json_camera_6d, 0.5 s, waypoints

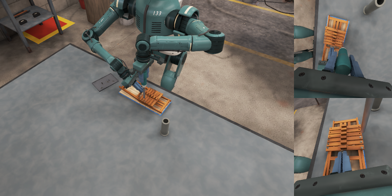R -34 -48 1215, 67 67 32, -41 70 -58, 2. L -15 -103 1026, 1 64 76, -56 64 -53, 34. Base. Camera 1704, 0 -65 -76
{"right": {"position": [-0.034, -0.048, 1.215], "rotation": [0.614, -0.259, -0.746, -0.414, 0.699, -0.583], "gripper": 0.002}, "left": {"position": [-0.015, -0.103, 1.026], "rotation": [0.829, 0.424, -0.365, -0.559, 0.637, -0.531], "gripper": 0.034}, "base": [0.000, 0.000, 0.000]}

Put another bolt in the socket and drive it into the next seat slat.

{"right": {"position": [-0.071, -0.053, 1.174], "rotation": [0.504, -0.360, -0.785, -0.415, 0.697, -0.585], "gripper": 0.000}, "left": {"position": [-0.038, -0.122, 0.990], "rotation": [0.833, 0.421, -0.359, -0.553, 0.638, -0.536], "gripper": 0.000}, "base": [-0.001, 0.000, 0.000]}
